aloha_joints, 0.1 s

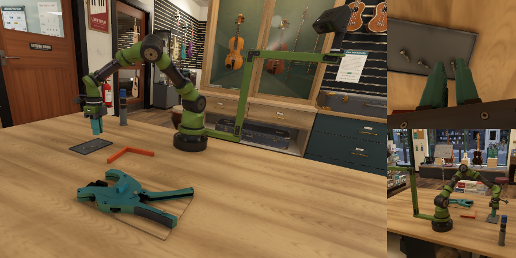R joints 20 45 -54 100 22 72 142, 223 -363 59, -1 5 -100, -95 -31 0, 16. Camera 854 318 388, -89 -32 -31, -37 93 9
[0.346, 0.785, -0.951, 1.747, 0.382, 1.250, 2.483, 0.17]

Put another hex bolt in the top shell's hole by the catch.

[0.354, 0.819, -0.930, 1.767, 0.439, 1.201, 2.482, 0.17]
